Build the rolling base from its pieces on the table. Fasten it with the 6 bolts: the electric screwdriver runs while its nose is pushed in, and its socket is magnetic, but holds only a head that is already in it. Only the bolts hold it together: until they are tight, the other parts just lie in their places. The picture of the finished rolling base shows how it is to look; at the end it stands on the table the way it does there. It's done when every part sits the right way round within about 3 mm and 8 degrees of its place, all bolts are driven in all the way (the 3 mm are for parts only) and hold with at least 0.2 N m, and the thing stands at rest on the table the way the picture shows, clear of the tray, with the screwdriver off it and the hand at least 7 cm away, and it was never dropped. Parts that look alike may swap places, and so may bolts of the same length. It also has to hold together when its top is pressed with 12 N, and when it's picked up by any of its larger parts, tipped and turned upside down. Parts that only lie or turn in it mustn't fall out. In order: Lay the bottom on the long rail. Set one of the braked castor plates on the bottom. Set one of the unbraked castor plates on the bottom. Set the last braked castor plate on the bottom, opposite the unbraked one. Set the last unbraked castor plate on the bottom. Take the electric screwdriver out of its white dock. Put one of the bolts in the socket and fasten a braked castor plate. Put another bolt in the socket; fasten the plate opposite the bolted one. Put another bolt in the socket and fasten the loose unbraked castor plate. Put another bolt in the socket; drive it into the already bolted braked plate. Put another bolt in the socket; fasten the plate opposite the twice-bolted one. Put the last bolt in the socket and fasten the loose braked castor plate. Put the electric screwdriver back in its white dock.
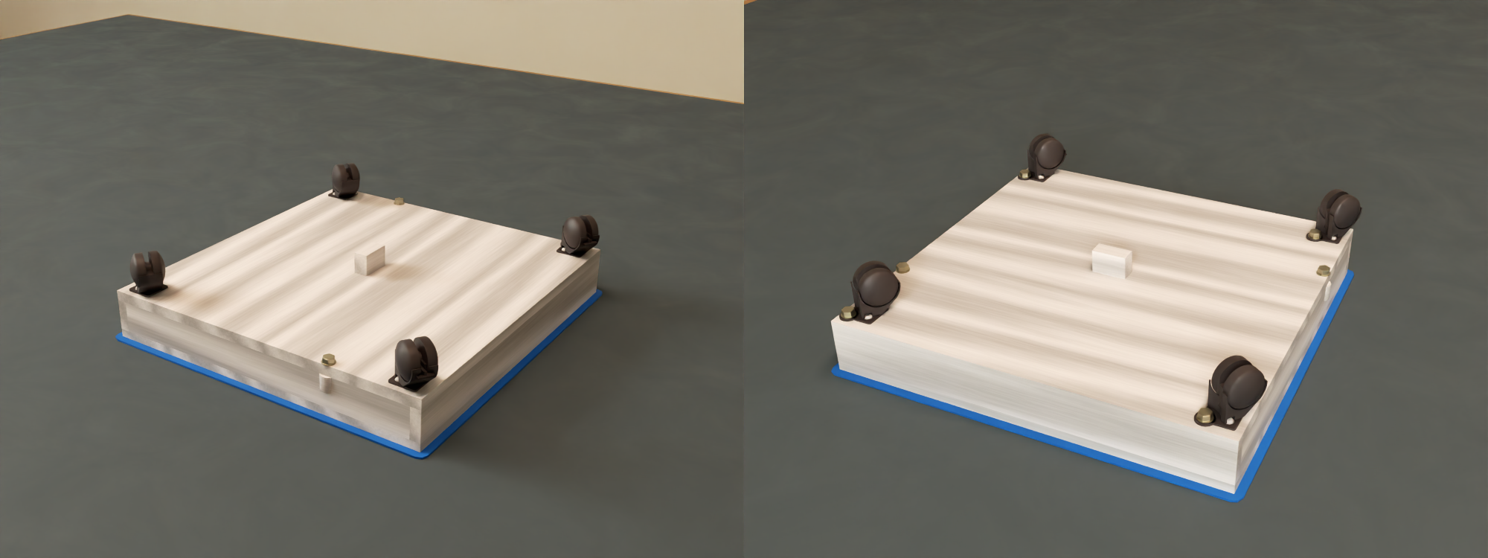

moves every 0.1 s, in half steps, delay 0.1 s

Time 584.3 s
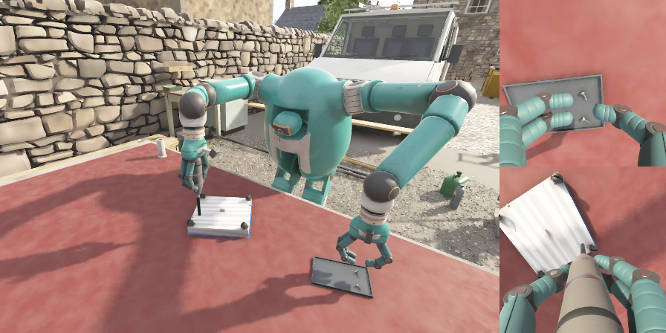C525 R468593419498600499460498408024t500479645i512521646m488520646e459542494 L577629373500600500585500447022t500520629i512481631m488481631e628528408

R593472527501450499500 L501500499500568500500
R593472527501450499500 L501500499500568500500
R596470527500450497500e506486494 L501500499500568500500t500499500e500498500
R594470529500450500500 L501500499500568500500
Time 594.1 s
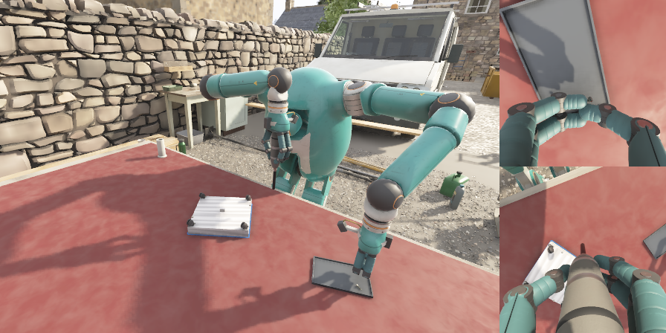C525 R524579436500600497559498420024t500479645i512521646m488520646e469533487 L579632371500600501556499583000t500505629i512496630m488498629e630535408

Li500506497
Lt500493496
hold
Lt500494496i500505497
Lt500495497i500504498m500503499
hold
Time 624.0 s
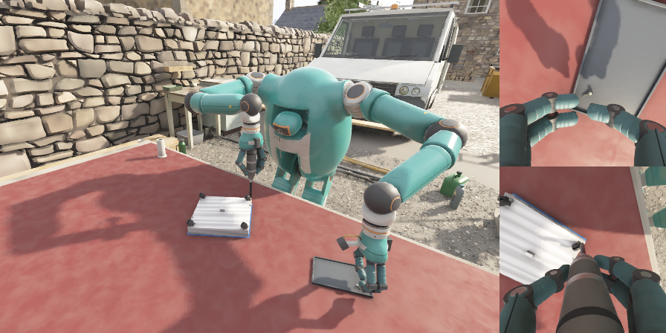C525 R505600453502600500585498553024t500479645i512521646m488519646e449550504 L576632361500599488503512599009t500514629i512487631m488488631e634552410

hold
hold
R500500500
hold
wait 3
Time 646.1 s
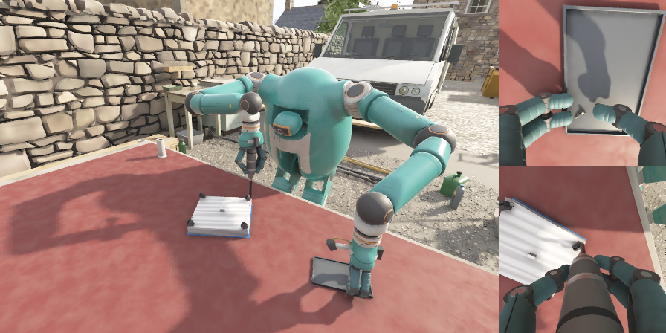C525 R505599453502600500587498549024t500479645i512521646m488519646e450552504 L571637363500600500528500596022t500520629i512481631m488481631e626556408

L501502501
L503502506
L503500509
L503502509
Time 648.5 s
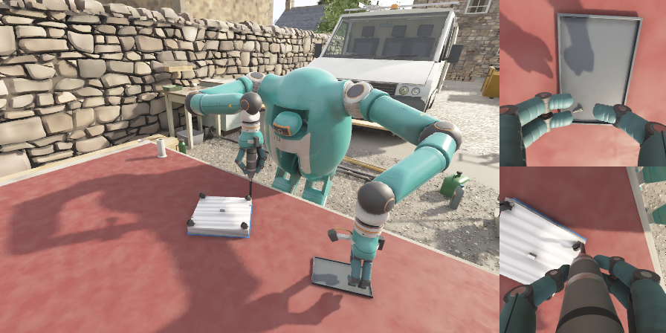C525 R505599453502600500587498549024t500479645i512521646m488519646e450552504 L572631366500600500528500596022t500520629i512481631m488481631e630554409

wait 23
Lt500498500i500502500m500501500
R503484497500504500500 L506490497497502497500t500497499i500502499m500502499
R509466494500508500500 L513480493493506496500t500495498i500504498m500504498
R526450478500520500500 L523482486483512491500t500491495i500507496m500508496
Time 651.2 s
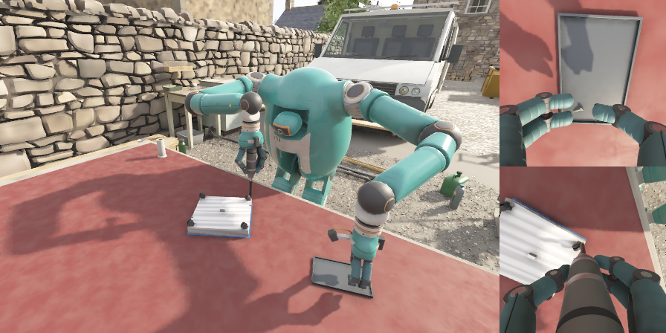C525 R506596453502600500588498547024t500479645i512521646m488519646e450550503 L573629365502600497530502595017t500518629i512483630m488483630e631552409

R543448458500538500500e539456457 L533496479475518485500t500486492i500512494m500512494
R553446449500546500500e548436451 L529512484480516488500t500484490i500514493m500514493
R556446446499550499500 L514520492492508494500t500487493i500511495m500511495
R555448447499550499500 L504518499t500493498i500507498m500507498
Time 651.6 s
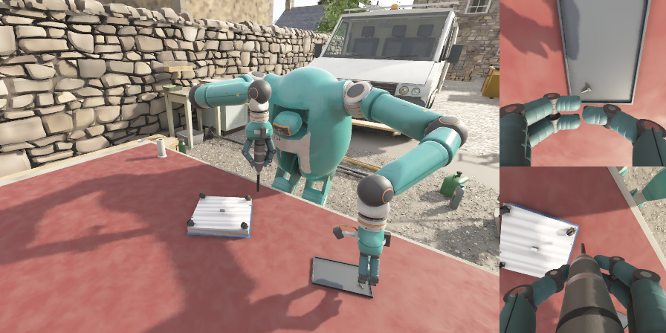C525 R515586444502600500598498521024t500479645i512521646m488519646e460539493 L578630361508598484540511591000t500504621i512494624m488494624e633551410

R552450450499546499500 Lt500510508i500493507m500493507
R539468462499534499500
R522496482500518500500 Li500492505m500492505
R506508494
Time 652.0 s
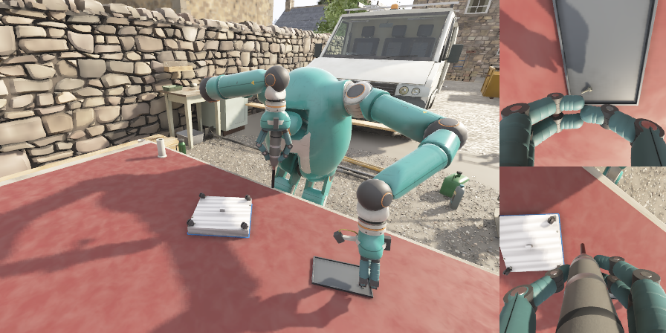C525 R525578435503600499600497492024t500479645i512521646m488519646e470535486 L578632361508598484540511591004t500511628i512490630m488490630e633551410

R501504499
R500500500
hold
hold
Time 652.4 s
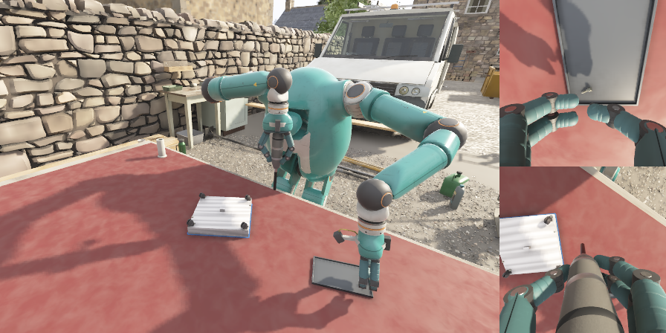C525 R525580434503600499600497491024t500479645i512521646m488519646e470535486 L578631361508598484540511591009t500514630i512487631m488488631e633551410

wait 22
L500506500
L497516500499502501500
L497524500
L500526500500502500500
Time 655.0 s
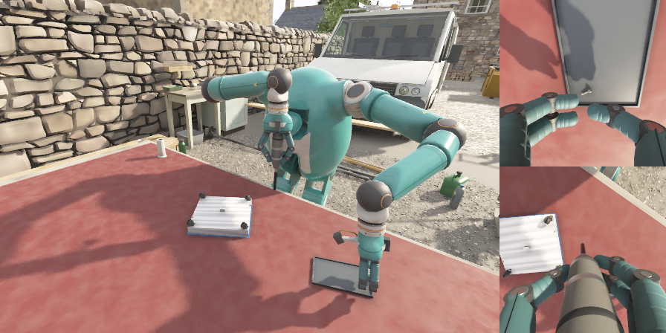C525 R525580434503600499600497491024t500479645i512521646m488519646e470535486 L578634361508598483541512591009t500514630i512487631m488488631e633553410

L500522500
L500516500
L500510500
L500508500
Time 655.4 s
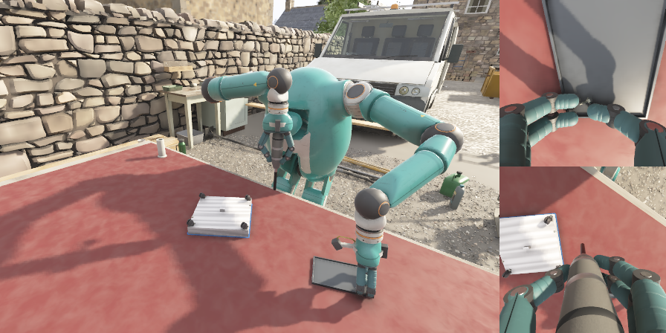C525 R525580434503600499600497491024t500479645i512521646m488519646e470535486 L578638361508598484541512590009t500514629i512487631m488488631e632555410

hold
L500504500t500500501i500501500m500501500
Ri500480493 Lt500496501i500505500m500505500
hold
L500502500t500496501m500505500
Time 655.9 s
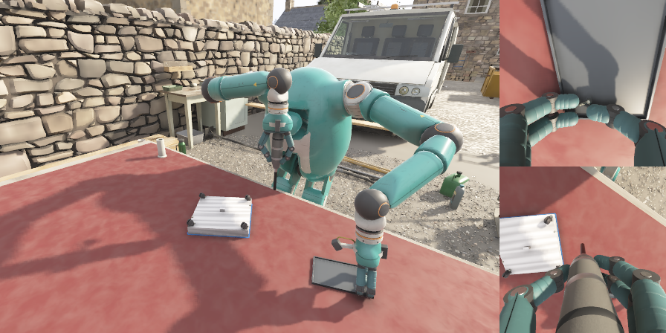C525 R525580434503600499600497491024t500479645i512521647m488519646e470535486 L578638361508598484541512590004t500511629i512490630m488490630e632555410

Ri500480492 Lt500497500i500504500m500505500
Lt500497501i500504501
Lt500499500i500501500m500501500
Lt500497498i500503499m500503499
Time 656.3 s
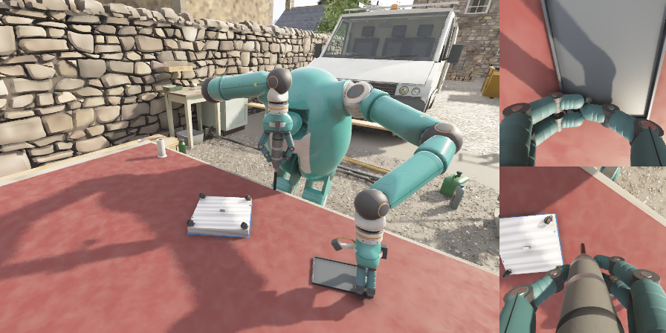C525 R525580434503600499600497491024t500479645i512521647m488519646e470535486 L578638361508598484541512590000t500507629i512494630m488495630e632555410

Lt500493495i500506497m500506497
Lt500490493i500508495m500509495
L500498500t500493496i500506497m500506497
L500494500t500495497i500504498m500503498
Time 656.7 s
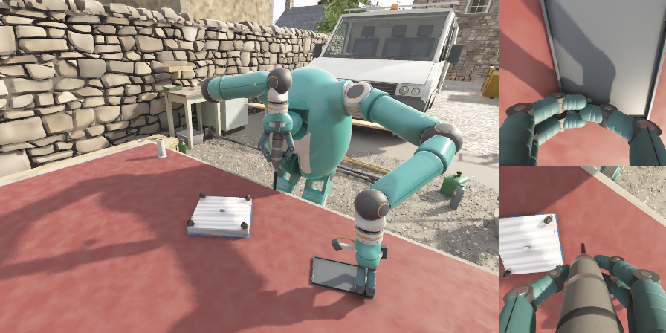C525 R525580434503600499600497491024t500479645i512521647m488519646e470535486 L578638361508598484541512590000t500505628i512496629m488498629e632555410

L500488500t500498499i500502500m500501500
L500478500
L500472500i500503499
L500474500t500496498m500503499
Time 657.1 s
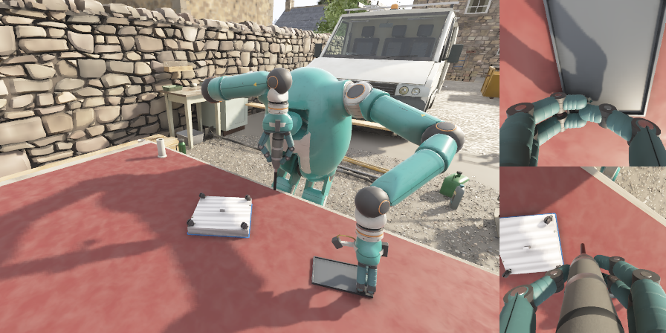C525 R525579434503600499600497491024t500479645i512521647m488519646e470535486 L578634361508598483541512590000t500505628i512496629m488497629e633553410

L500484500
L501492499t500495497i500504498m500504498
hold
hold
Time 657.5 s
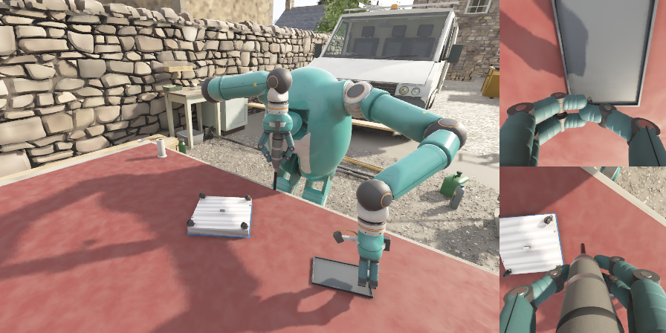C525 R525580434503600499600497491024t500479645i512521647m488519646e470535486 L578632361508598484541512590000t500505628i512496630m488498630e633551410

hold
Lt500495497i500505498
Lt500494496
Li500505497m500504497
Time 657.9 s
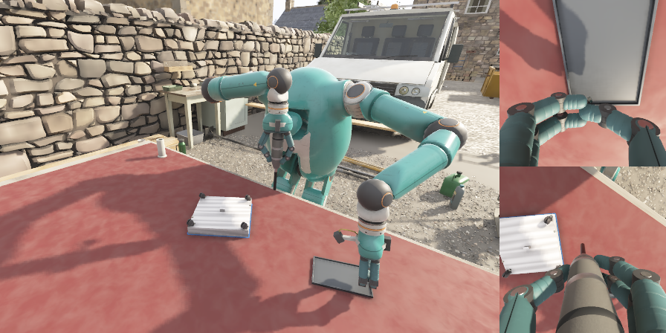C525 R525580434503600499600497491024t500479645i512521647m488519646e470535486 L578632361508598484541512590000t500505629i512497630m488498630e633551410

Lm500504498
Li500505497
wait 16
L499500501
L496498507499498504500
L491496517501494510500
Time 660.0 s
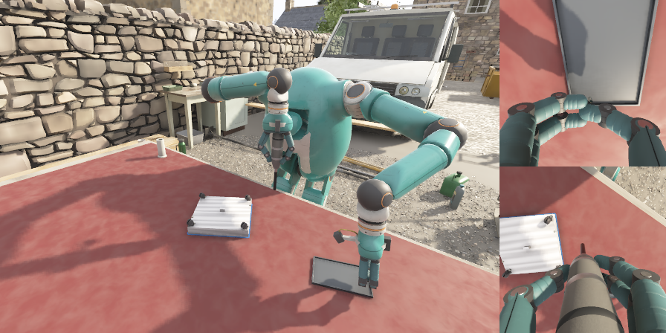C525 R525580434503600499600497491024t500479645i512521647m488519646e470535486 L577632362507598483541513591000t500505629i512497630m488498630e634551410

L484492532504486521500
L472490549506478535500
L462488564511472545500
L456486576516468554500
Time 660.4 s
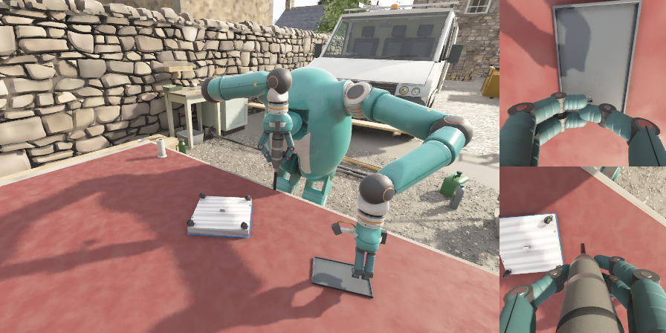C525 R525580434503600499600497491024t500479645i512521647m488519646e470535486 L573630369490599486527516595000t500505629i512497630m488498630e642549413

L452484583522464557500
L449484585527464557500
L448484587530468557500t500495497
L450486584533470554500
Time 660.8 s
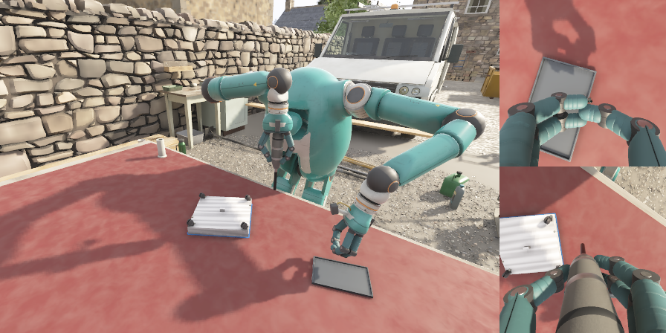C525 R525580434503600499600497491024t500479645i512521647m488519646e470535486 L559626390449586496494501600000t500504628i512497630m488498630e652545419

L450486584539472554500
L449488585541476554500i500504498m500503498
L448488584543478553500
L449490583546482550500
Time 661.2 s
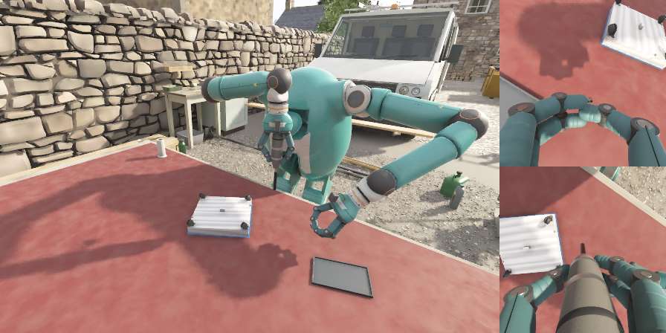C525 R525580434503600499600497491024t500479645i512521647m488519646e470535486 L548623409420559505481466592000t500504629i512497630m488498630e658553425

L449490585550486549500
L449490585550490549500
L448488584551494548500
L449488583552498545500t500496497
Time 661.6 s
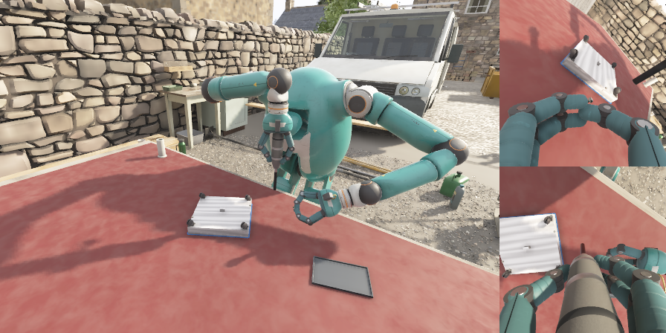C525 R525580434503600499600497491024t500479645i512521647m488519646e470535486 L538620425405528513490434574000t500504629i512497630m488498630e661584442

L451490567540500536500
L451492547528502526500
L460496528515502513500
L472498511
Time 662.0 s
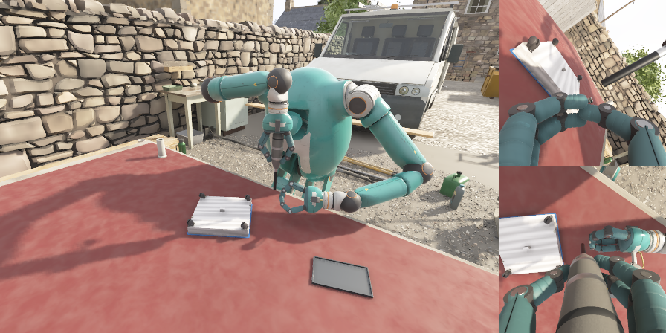C525 R525579434503600499600497491024t500479645i512521647m488519646e470535486 L527617438401501517509416554000t500504629i512497630m488498630e653602454

L484500504500500500500
hold
hold
hold
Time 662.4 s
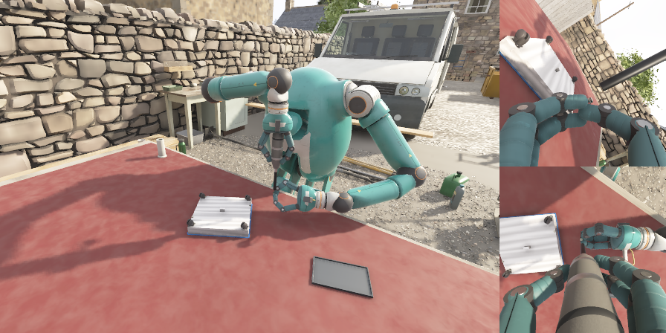C525 R525580434503600499600497491024t500479645i512521647m488519646e470535486 L524617438401501517509416553000t500504629i512497630m488498630e651603453

Rt500521491
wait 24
R498506507500494500500
R497516517500488500500
R497518514500484500500
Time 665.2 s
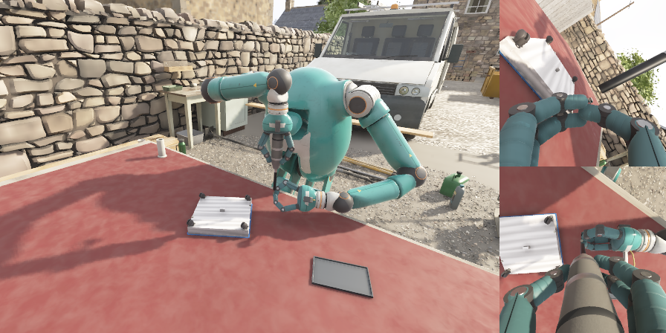C525 R525581436503600499600497495024t500479645i512521647m488519646e469537487 L524617438401501517509416553000t500504629i512497630m488498630e651602453

R499514504500480500500
R500510500500480500500
R501506501500482500500
R501502501500482500500 L500498500i500503498m500503498
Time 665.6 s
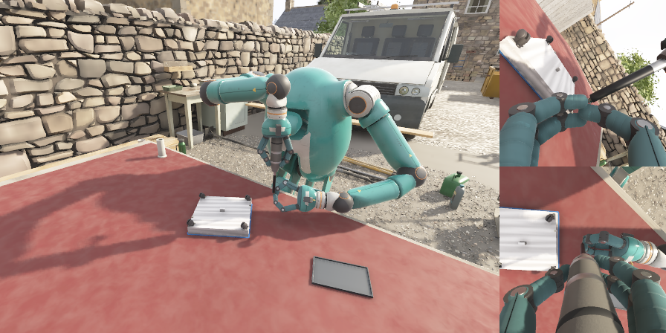C525 R525584437503600499599497511024t500479645i512521646m488519646e468538487 L524617438401501517509416553000t500504629i512497630m488498630e651602453

R501500501500482500500
R499500501500482500500
R497500500500482500500
R499498499500480500500
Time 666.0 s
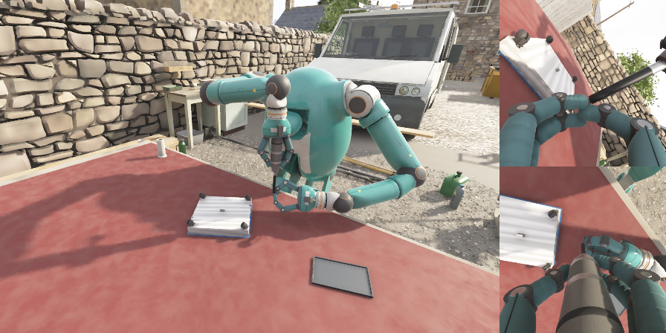C525 R525584437503600499597497523024t500479645i512521646m488519646e468539487 L524617438401500517509416553000t500504628i512497630m488498630e651602453

R500498497500478500500
R500498497501478501500 Li500504498
R503498497501478501500
R504498499500476500500
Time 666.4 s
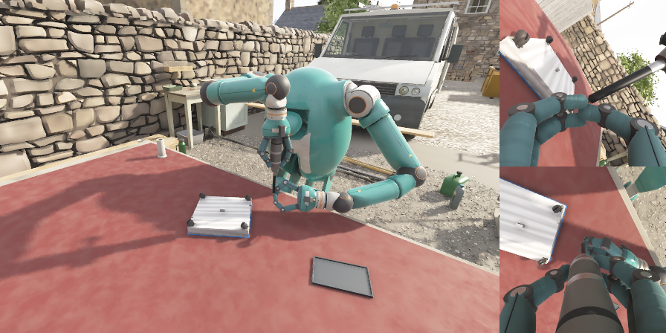C525 R525584436503600500592497539024t500479645i512521647m488519646e469539487 L524617438401500517509416553000t500504629i512497630m488498630e651602453

R504498501500476500500
R503500503500480500500
R500498503500486500500
R499498501500498500500
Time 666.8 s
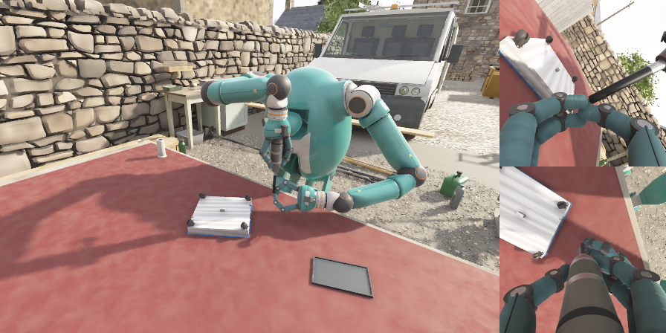C525 R525584437503600501585497552024t500479645i512521647m488519646e469539486 L524617438401501517509416553000t500504629i512497630m488498630e651602453

R499498501500514500500
R499500501500526500500 Li500503498
R499500499500530500500
R499498499500532500500
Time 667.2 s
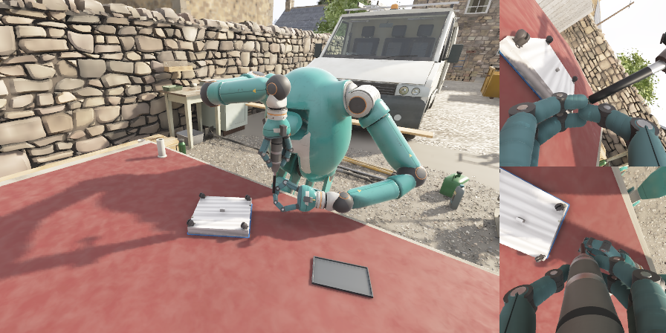C525 R525584436503600500593497536024t500479645i512521647m488519646e469539487 L524617438401501517509416553000t500504628i512497630m488498630e651602453

R500498500500532500500
R499498501500532500500
R499500501500532500500
R499500501500532500500
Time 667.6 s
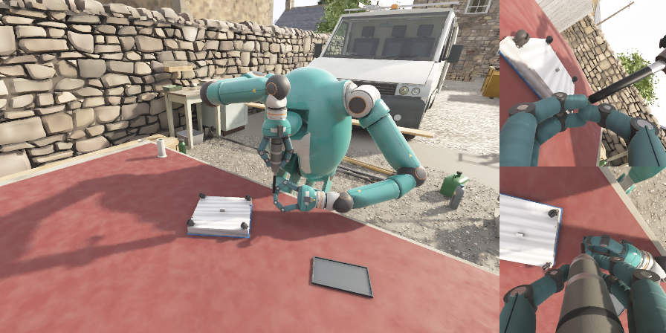C525 R525584437503600499599497515024t500479645i512521646m488519646e468539487 L524617438401501517509416553000t500504628i512497630m488498630e651602453

R499498501500532500500
R499498501500532500500
R499498501500532500500
R499498501500532500500
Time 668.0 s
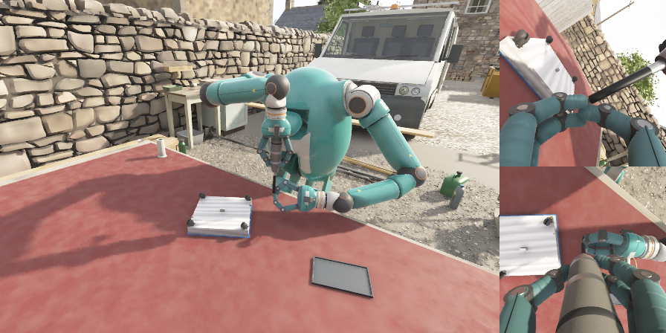C525 R524584437503600498599497488024t500479645i512521647m488519646e468540487 L524617438401500517509416553000t500504628i512497630m488498630e651602453

R499500501500532500500
R500500500500532500500
R500498500501532501500
R501498501501532501500
